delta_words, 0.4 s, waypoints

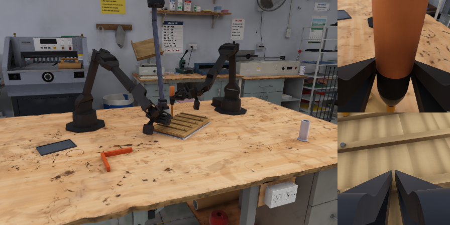R -1 427 1203, 49 65 59, 77 0 -64, 3. L 21 318 1338, -95 31 -6, -6 -1 100, 30. Camera 1230, 0 29 96, 100 -1 0

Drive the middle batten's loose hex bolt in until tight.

R right 0 tipleft 1 L right 0 tipleft 1 close 10
